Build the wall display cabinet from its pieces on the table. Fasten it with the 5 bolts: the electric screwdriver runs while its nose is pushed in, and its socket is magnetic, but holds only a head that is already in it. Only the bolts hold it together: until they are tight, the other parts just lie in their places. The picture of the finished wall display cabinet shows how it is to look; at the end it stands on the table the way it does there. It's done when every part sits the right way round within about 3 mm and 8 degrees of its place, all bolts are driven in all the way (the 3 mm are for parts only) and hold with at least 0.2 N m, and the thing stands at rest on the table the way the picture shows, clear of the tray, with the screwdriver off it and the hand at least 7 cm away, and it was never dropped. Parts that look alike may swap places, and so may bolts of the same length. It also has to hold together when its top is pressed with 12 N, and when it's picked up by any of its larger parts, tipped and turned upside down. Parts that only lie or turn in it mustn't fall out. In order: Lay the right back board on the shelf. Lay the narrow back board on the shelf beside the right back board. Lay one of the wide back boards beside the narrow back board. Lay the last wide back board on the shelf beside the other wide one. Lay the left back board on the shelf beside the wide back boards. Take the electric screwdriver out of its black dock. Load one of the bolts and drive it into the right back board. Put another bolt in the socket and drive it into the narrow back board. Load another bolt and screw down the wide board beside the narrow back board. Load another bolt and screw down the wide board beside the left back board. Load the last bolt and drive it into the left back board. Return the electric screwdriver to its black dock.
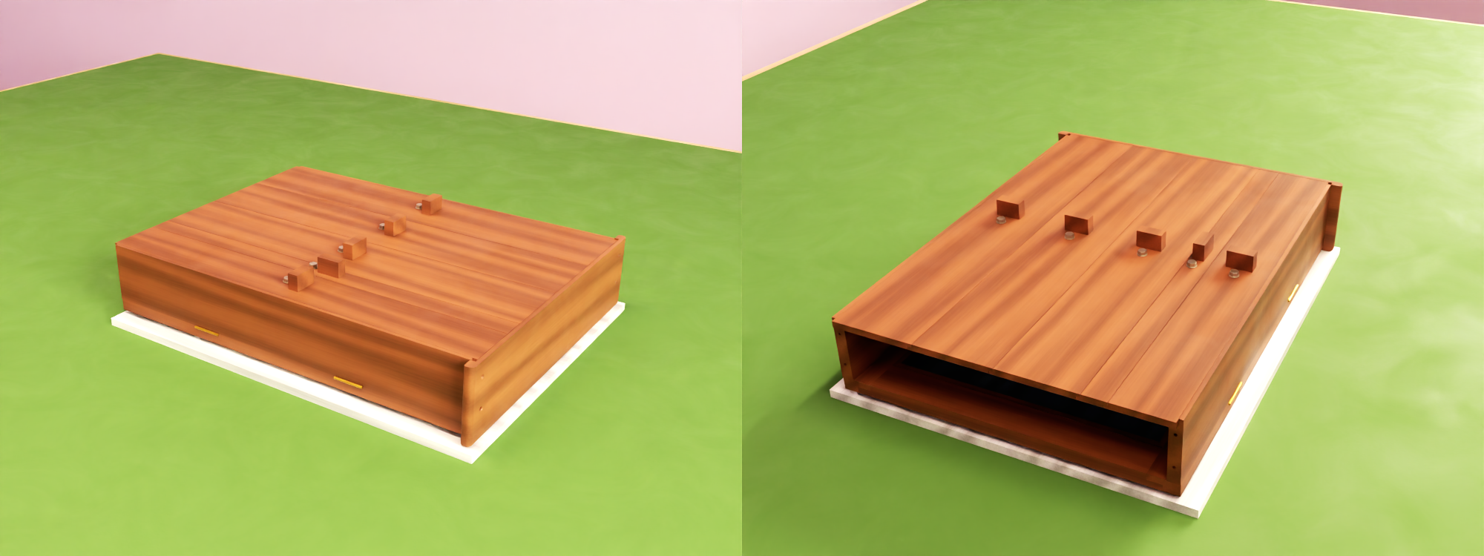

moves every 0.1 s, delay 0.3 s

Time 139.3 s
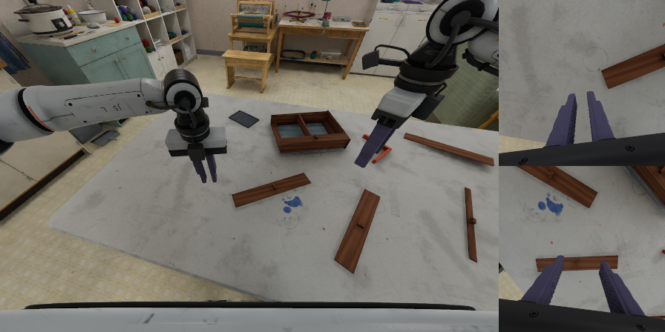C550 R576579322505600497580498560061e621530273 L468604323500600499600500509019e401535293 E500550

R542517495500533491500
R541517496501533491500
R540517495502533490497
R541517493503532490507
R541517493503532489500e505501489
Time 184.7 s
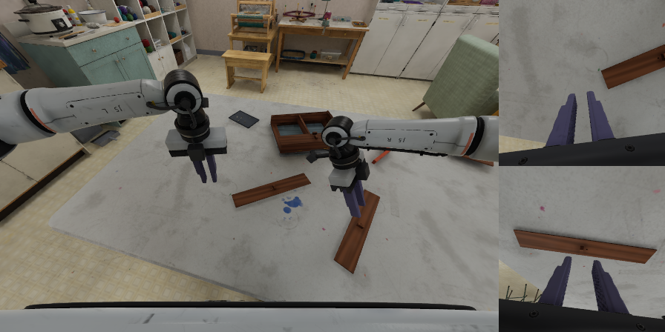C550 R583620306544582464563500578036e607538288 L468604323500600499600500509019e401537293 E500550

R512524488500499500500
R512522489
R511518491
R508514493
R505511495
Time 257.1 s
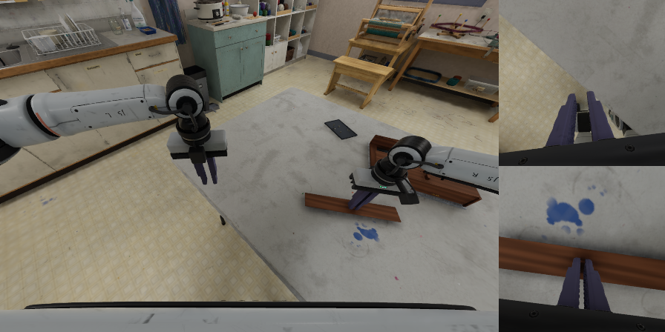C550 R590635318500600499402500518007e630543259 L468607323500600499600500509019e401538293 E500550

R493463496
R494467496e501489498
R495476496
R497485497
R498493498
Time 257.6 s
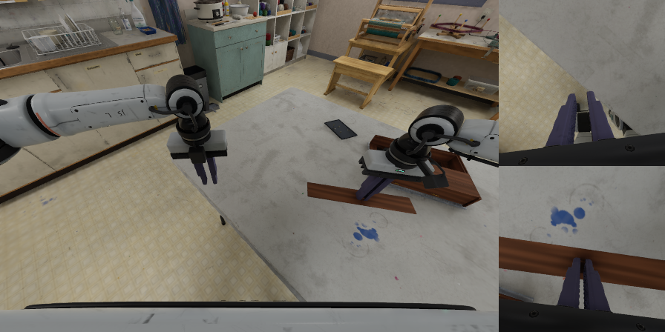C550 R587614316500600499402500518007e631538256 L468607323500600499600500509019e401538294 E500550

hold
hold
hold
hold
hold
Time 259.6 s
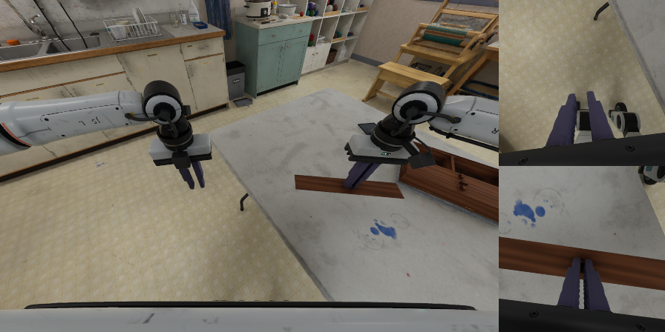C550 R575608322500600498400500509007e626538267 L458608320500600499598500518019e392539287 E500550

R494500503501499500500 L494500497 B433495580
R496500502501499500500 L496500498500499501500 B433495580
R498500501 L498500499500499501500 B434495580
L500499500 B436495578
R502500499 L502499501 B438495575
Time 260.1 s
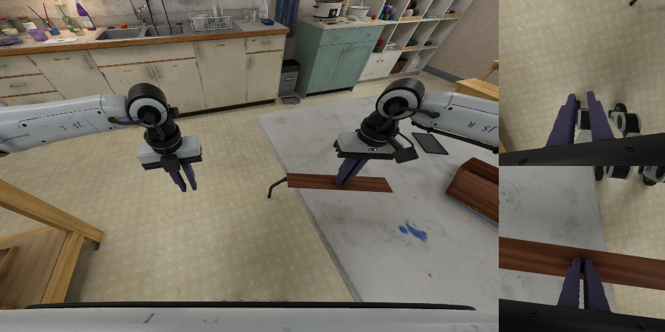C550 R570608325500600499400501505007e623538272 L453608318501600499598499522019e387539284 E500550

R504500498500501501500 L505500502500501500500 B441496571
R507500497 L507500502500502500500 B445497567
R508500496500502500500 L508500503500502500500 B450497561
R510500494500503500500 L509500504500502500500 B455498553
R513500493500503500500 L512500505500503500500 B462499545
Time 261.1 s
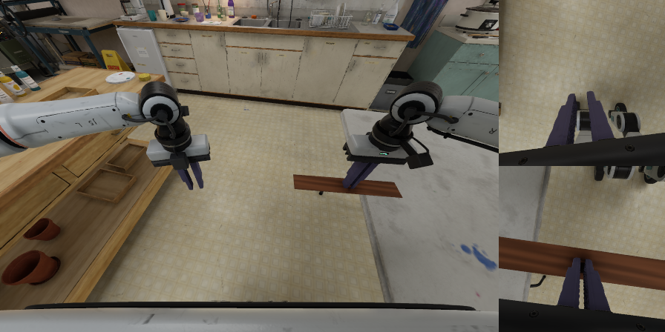C550 R576608321500600499400500509007e627538266 L459608320500600499599500517019e393539288 E500550

R514501490499504500500 L516500505500504500500 B494500498
R511501492499503500500 L512500503 B486500495
R507499493500502500500 L507500501500502500500 B477500493
R505498494 L505499500 B469500492
R503499496501501499500 L504500500500501500500 B462501490
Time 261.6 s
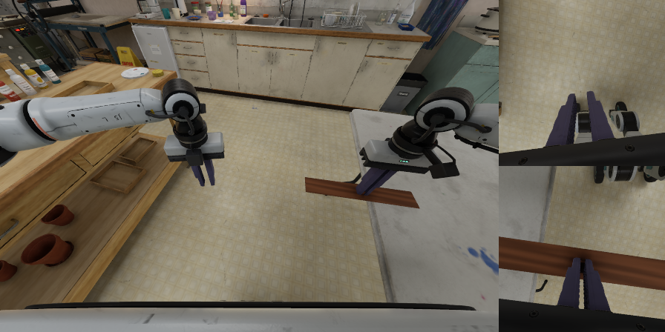C550 R584608315499600498401500517007e631538256 L467608323500600499600500510019e400539292 E500550

R503500497 L503500501 B456501488
R503500497500501500500 L503499500500501500500 B450501487
R503500497 L504499500 B445500486
R503499497500501500500 L504499500501501500500 B441500484
R503499497 L503500500 B437501482
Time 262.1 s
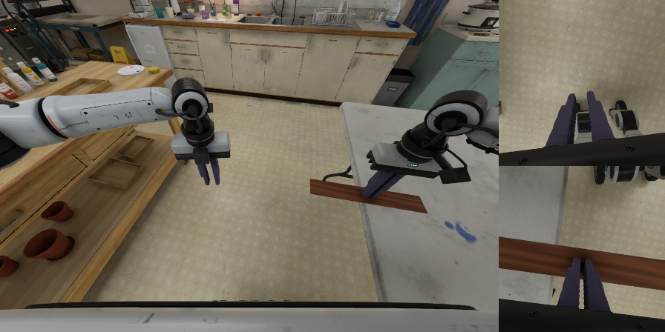C550 R587608313500600499402500519007e632538253 L470608324500600498600500507019e403539294 E500550

R502499498 L502500500 B433502481
R501500498 L501500500 B431501481
R501500499500501500500 L501500500 B430501481
L502500501500501500500 B429501481
B429501481
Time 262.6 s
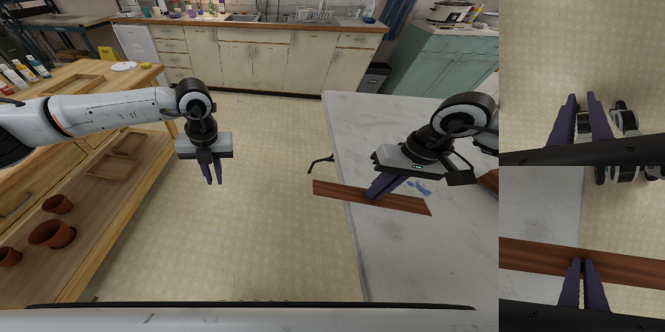C550 R588608312500600499402500520007e633538252 L472608324500600499600500506019e404539295 E500550

R500499499 B431501481
L499500500 B433502481
R499500501 B436502482
L498500500 B439501484
R499500502500499500500 L498500500500499499500 B443500485
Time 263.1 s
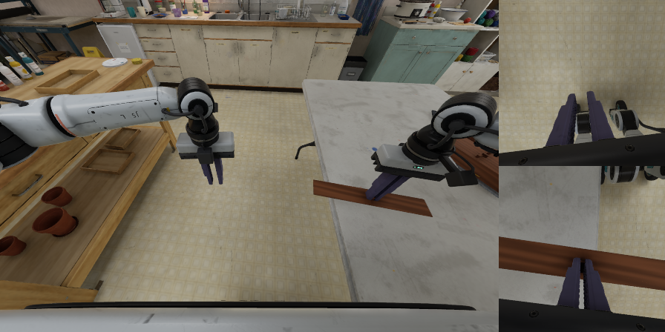C550 R588608312500600499402500521007e633538252 L472608325500600499600500505019e405539296 E500550

R499500502 L499500500 B448500486
R498500502 L498500500 B455501487
R497500502 L497501500 B461501489
R496500503499499500500 L496501500499499500500 B468500491
R497500503 L497500499 B475500493
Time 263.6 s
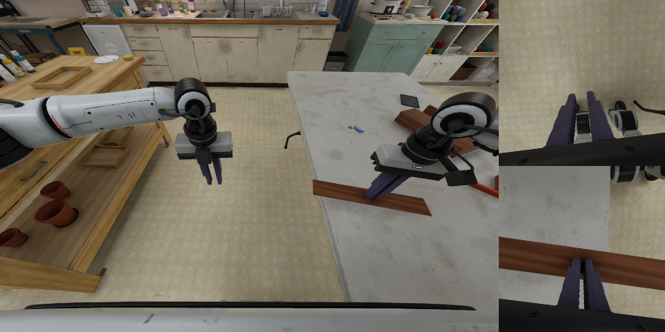C550 R588608312500600499402500520007e633538252 L472608324500600499600500506019e403540295 E500550

R497501504500499500500 L497500500500499500500 B482500495
R496501504 L496501500500499500500 B489500497
R496500503500499500500 L495501500 B495500501
R495500505500498500500 L494501499500498500500 B495500509
R491500508500497500500 L490500497500497500500 B490500520
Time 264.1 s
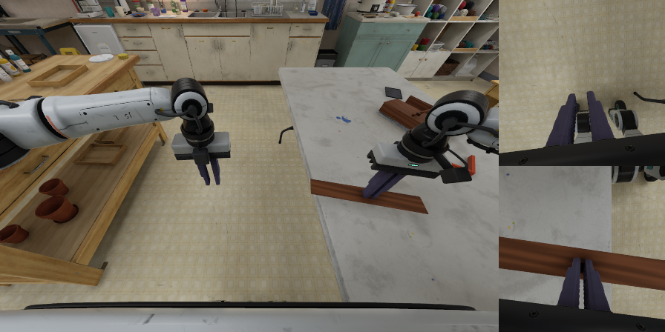C550 R586608313500600499402500519007e632538254 L470608324500600499600500507019e402540294 E500550

R486499510500496500500e493497517 L485499495500496500500 B482499531
R483499512500496500500 L482499494500496500500 B475499542
R482499513501496500500 L481500493500496500500 B469499551
R482500512501495500500 L481500494500495500500 B465498559
R483499510501496500500 L483500494500495500500 B461498566
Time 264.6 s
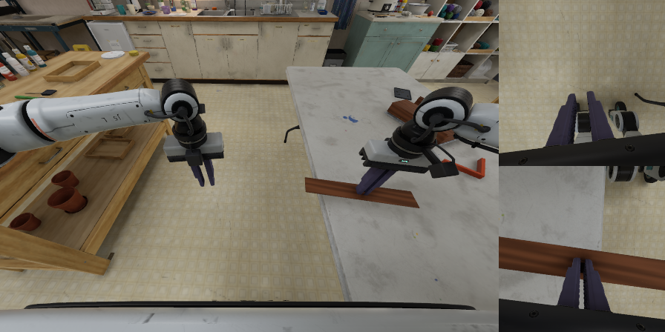C550 R582608317500600498401500515007e630538259 L465608322500600499599500512019e398539291 E500550

R486499509500496500500 L487500494500497500500 B458497572
R488500507500497500500 L489500495500497500500 B456497576
R491500505501498500500 L491499496e494496495 B455497578
R495500504501499500500 L494499497500499501500 B455497578
R498499502 L498499499 B457497576
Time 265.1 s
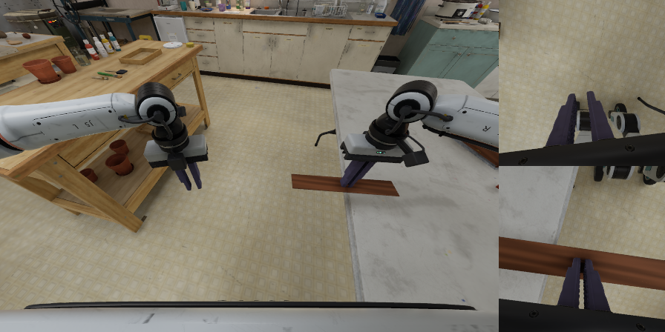C550 R573608323500600498400500507007e625538269 L456608319501600499598499519019e390540286 E500550

R502499499 L502500500 B459497572
R505500497500501500500 L505501502499501500500 B461497566
R508500496500502500500 L508500503499502500500 B465498560
R511500494500502500500 L511500504500502500500 B470498552
R513501493500503501500 L512500505500503500500 B476499543
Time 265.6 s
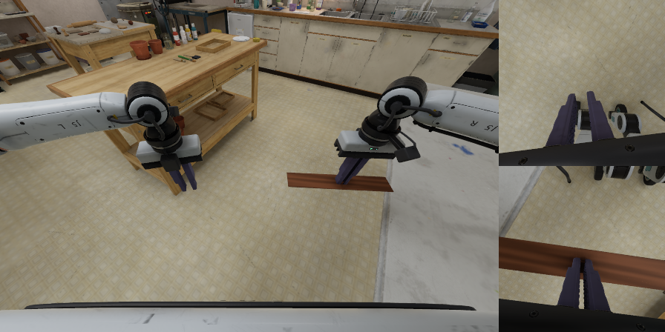C550 R570608325500600499400500505007e623538271 L454607318500600499598500522019e388538284 E500550

R515501490500504501500e510496484 L515500506500504501500 B482499532
R517500488500504500500 L517500506500504501500 B488500521
R518500488500505500500 L519501506500505500500 B494500510
R517501488499505500500 L518501506500505500500 B495500505
R511500491499503500500 L513500505500503500500 B490500509
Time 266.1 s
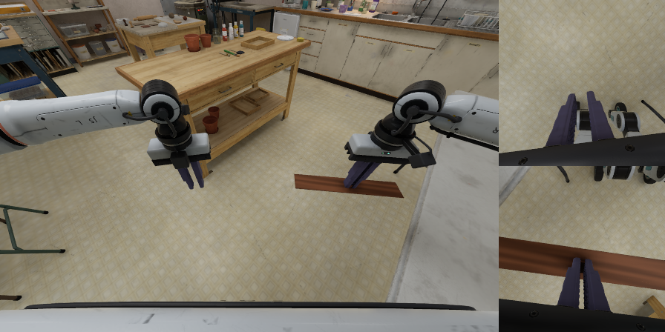C550 R577608321500600499400500510007e627538265 L460608321500600499599500517019e393538289 E500550

R502500497 L502499501 B481500517
R493499503500498500500 L492499497500498499500 B472500526
R488499508500497499500 L488500495500497499500 B464499533
R488499509501497499500 L487500495500497500500 B456498540
R488499508501497500500 L488499495501497500500 B450498546
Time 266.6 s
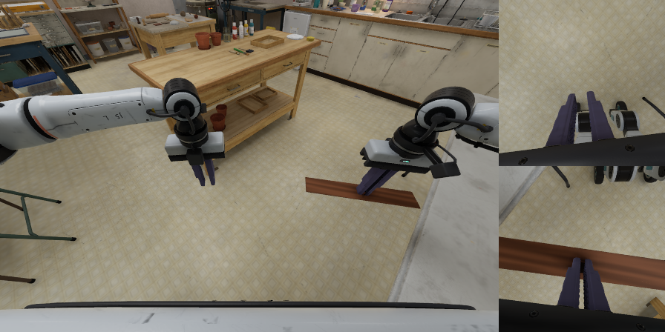C550 R583608316499600498401500516007e630537258 L466608323500600498599501510019e399538292 E500550

R488499507501497501500 L488499495501497500500 B444498552
R488499507500497500500 L488500496500497500500 B439497556
R490500506500497500500 L490500496 B435496560
R493500504 L493499497500498500500 B433496562
R495500503501499500500 L495499498 B432496564
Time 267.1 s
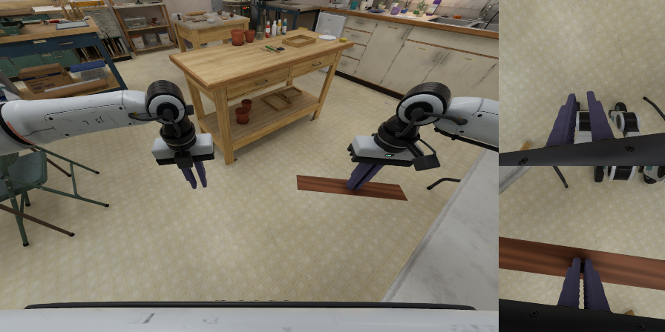C550 R577608321500600499401500510007e627538265 L460608321501600499599500516019e393539288 E500550

R496500503501499500500 L496500498500499501500 B431496565
R497500502 L497500499500499501500 B431496564
R500500500 B432496562
R502500499 L502500501500500500500 B435496560
R504500498 L504500501500501500500 B439496557
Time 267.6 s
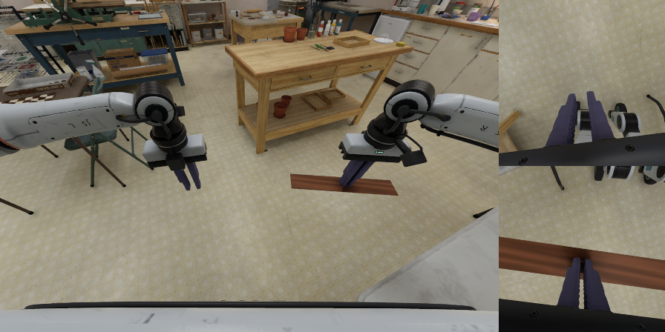C550 R573608323500600499400500507007e625538269 L456608319500600499598500519019e390539286 E500550

R506500497500501500500 L506500502 B444497553
R507500496500502500500 L507500503500502500500 B450498547
R508500495499502501500 L509500504499502500500 B456499541
R511501494499503501500 L511501504499503500500 B463499534
R512501493500503500500 L512501504500503500500 B471499527
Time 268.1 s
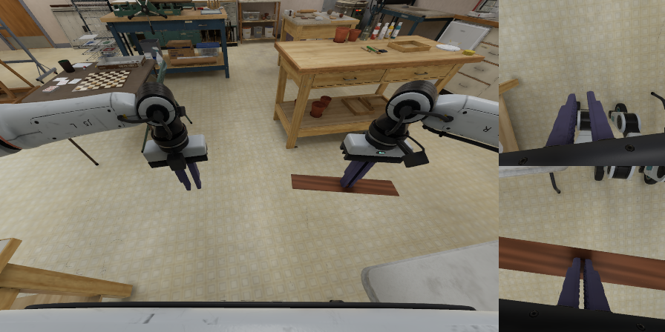C550 R574608323500600499400500507007e625538268 L457608320500600499598500519019e391539287 E500550

R513500493500503500500 L513500505500503500500 B479499519
R513500492500503500500 L513500505500503500500 B488500512
R513501491499503500500 L514500505500503500500 B495500505
R511501492499503500500 L512501505500503500500 B496500501
R508500494500503500500 L509501503500503500500 B491500501
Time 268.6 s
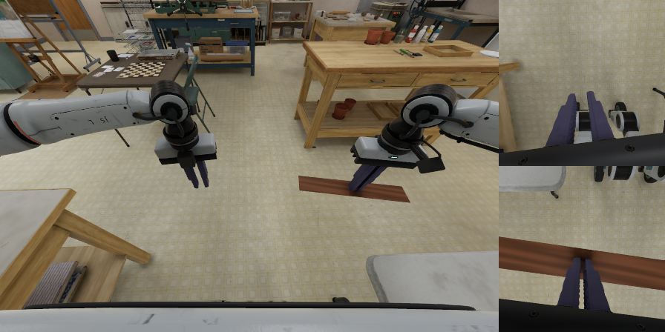C550 R579608319500600499401500513007e629538262 L463608322501600499599500514019e396539291 E500550

R504499496 L504499500 B484500503
L500499499 B477500505
R498499500500499500500 L498499499500499500500 B470500506
R498500501 L497500499 B465500507
R498499501 B460500508
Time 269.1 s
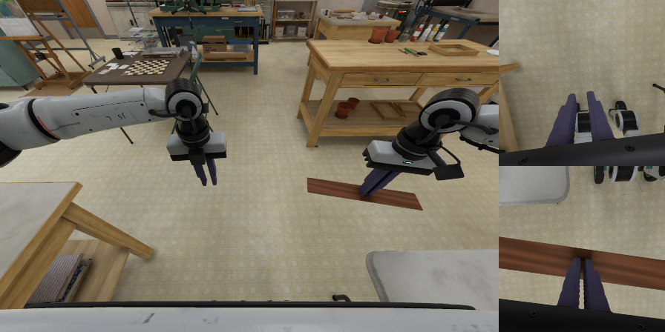C550 R584608315500600499402500517007e631538256 L468608323500600499600500509019e400539293 E500550

R498500501 L498500499 B455500509
R498500501 L498500499 B450500510
R498499501500499500500 L498499499500499500500 B446499511
R498499501 L499499499 B442499512
R499500501 L499500499 B439499513
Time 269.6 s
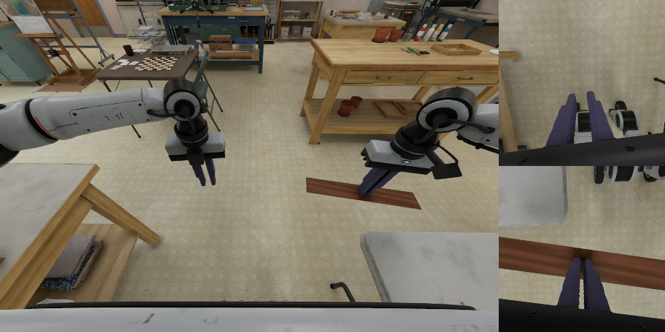C550 R584608315500600499401500517007e631538257 L467608323500600498600500510019e399539292 E500550

R499500501 L498500499 B436499513
B433499514
R499500500 L499500499 B430499514
R499499500 B429499514
R499499500 L499500500500499500500 B428499515
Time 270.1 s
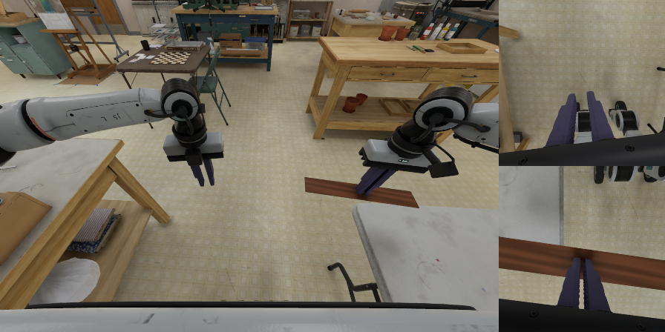C550 R583608316500600499401500516007e631538258 L466608323500600498599500511019e399539292 E500550

R499500501500499500500 L499500500 B427499515
B427499515
B427499515
B428499515
B430500514
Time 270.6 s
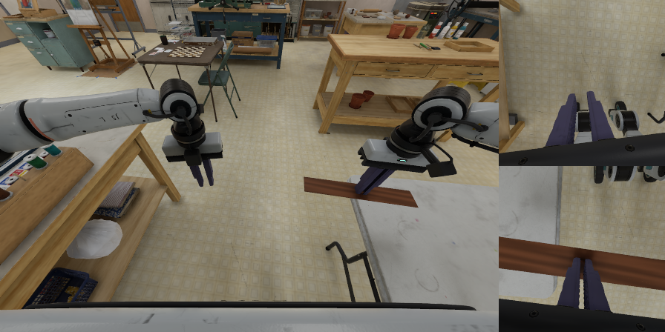C550 R582608317500600499401500515007e630538259 L465608323500600498599500511019e398539292 E500550

B433500513
R501500500 L501500501 B435499513
R502500500 L502500501 B438499513
R502500499500501500500 B441499512
L501500501 B445499511
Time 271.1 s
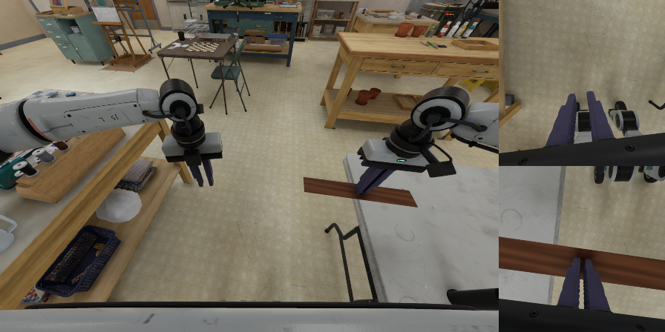C550 R582608317500600499401500515007e630538259 L465608323500600498599500511019e398539292 E500550

R501500499 L501500501500501500500 B450499510
R502500499 L502500501 B455500510
B460500509
R501500499 L501501501 B465500507
R502500499500501500500 L502500501 B471500505
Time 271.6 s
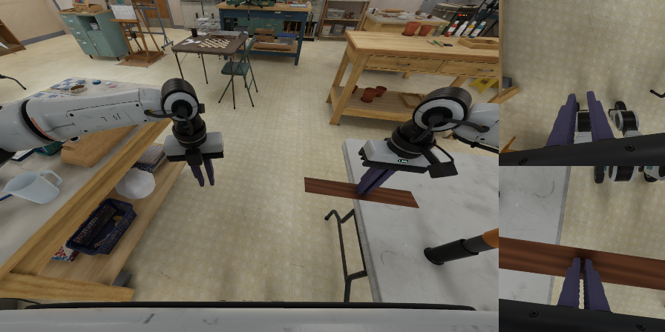C550 R583608316500600499401500516007e631538258 L466608323500600499599500511019e399539292 E500550

R503500499 L503500501500501500500 B476500505
R502500499 L503500501 B482500504
R502500499 L502501501 B489500502
R502501499500501500500 L502501501 B495500501
R501501500 B496500506
